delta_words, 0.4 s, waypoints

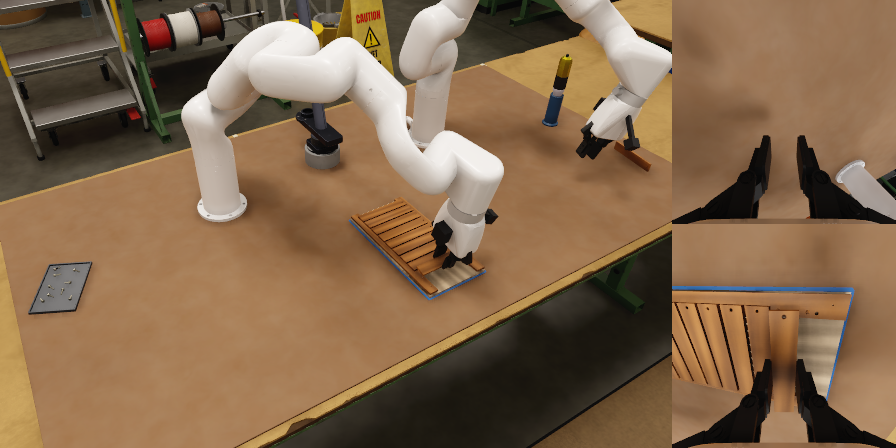R 235 847 924, -12 97 19, 51 22 -83, 24. L 657 797 1276, -34 94 2, -90 -32 -28, 28. Camera 900, 0 64 77, 100 1 0

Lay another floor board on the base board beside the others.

R down 1 close 6 L right 90 down 15 away 87 tipnear 1 ccw 5 tipright 20
